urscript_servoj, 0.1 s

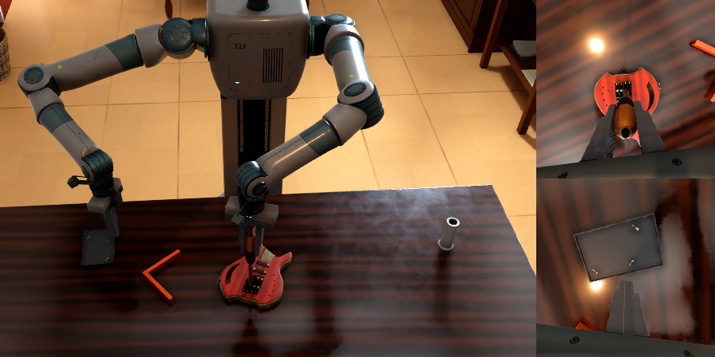R joints 44 76 -64 116 -108 73 148, 461 -456 62, 5 5 -100, -94 33 -3, 0. L joints 99 3 -112 74 -75 72 47, 661 -57 192, 0 -1 -100, -33 -94 1, 27. Torso joints 734. Base. Camera 1805 -134 1547, -72 7 -69, 8 100 3
servoj([0.7648, 1.3319, -1.1127, 2.0248, -1.8772, 1.2827, 2.5875]) # right
rq_move(255) # right
servoj([1.7343, 0.0519, -1.9576, 1.2838, -1.3018, 1.2529, 0.8160]) # left
rq_move(201) # left
set_torso([0.734])
set_base([0.000, 0.000, 0.0000])

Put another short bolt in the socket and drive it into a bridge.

servoj([0.7467, 1.3247, -1.1114, 1.9912, -1.8863, 1.3086, 2.7638]) # right
rq_move(254) # right
servoj([1.7354, 0.0523, -1.9571, 1.2847, -1.3014, 1.2535, 0.8165]) # left
rq_move(255) # left
set_base([0.000, 0.000, -0.0003])
